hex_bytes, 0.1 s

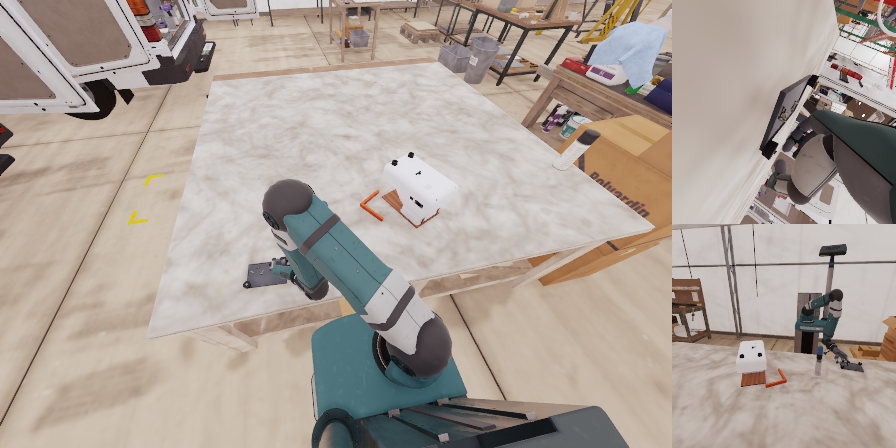R -201 768 413, -16 36 92, -97 9 -21, 6, tips 18 32 107, 18 63 107, 7 44 73. Base. Camera 801, 0 80 59, 100 0 0

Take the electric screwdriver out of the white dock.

7F17F180281987D846ED5800800800800800800800800800800800800
